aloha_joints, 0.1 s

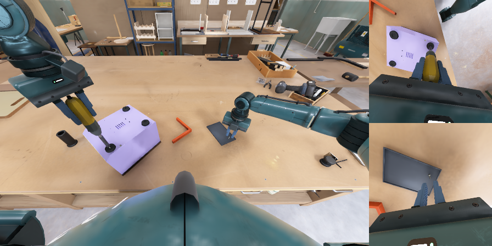R joints 74 42 -92 84 80 -77 -106, 509 -237 48, 0 0 -100, -51 -86 -1, 16. L joints 110 66 -85 121 110 -105 -66, 353 270 323, 0 0 -100, -83 56 0, 29. Torso joints 378. Base. Head 0 46. Camera 110 0 547, 69 0 -72, 0 -100 0
[1.920, 1.154, -1.477, 2.111, 1.913, -1.840, -1.153, 0.27, 1.300, 0.741, -1.599, 1.475, 1.389, -1.341, -1.844, 0.15, 0.378, 0.000, 0.000, 0.000, 0.001, 0.803]

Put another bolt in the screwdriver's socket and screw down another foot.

[1.917, 1.134, -1.478, 2.104, 1.912, -1.841, -1.142, 0.00, 1.300, 0.742, -1.599, 1.474, 1.389, -1.341, -1.845, 0.15, 0.378, 0.000, 0.000, 0.000, 0.002, 0.801]
